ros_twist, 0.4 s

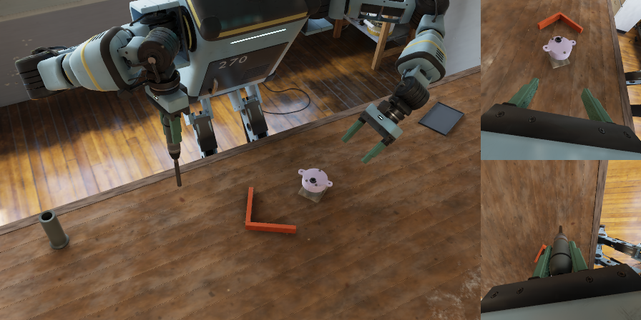R 396 -340 1038, 11 -1 -99, -98 -18 -10, 31. L 480 157 855, 1 -72 -69, -100 0 -1, 84. Base. Camera 1139 -537 1727, -62 31 -72, 44 90 1

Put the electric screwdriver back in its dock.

right_twist: {linear: {x: -0.049, y: -0.213, z: 0.012}, angular: {x: -0.03, y: -0.07, z: 0.01}}
right_gripper: {position: 0.000}
left_twist: {linear: {x: -0.027, y: 0.087, z: 0.046}, angular: {x: 0.69, y: 0.01, z: 0.00}}
left_gripper: {position: 0.084}
cmd_vel: {linear: {x: 0.000, y: 0.000}, angular: {z: 0.000}}
